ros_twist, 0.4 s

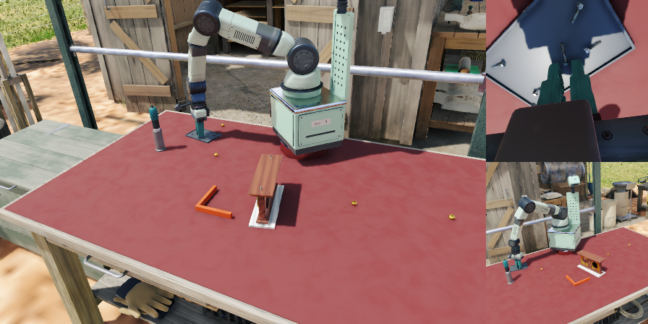R 379 -293 25, 5 1 -100, -8 100 0, 12. Camera 602 1271 760, -22 -84 -50, -95 29 -7

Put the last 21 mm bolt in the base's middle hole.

twist: {linear: {x: 0.001, y: 0.000, z: -0.018}, angular: {x: 0.00, y: 0.00, z: 0.00}}
gripper: {position: 0.012}
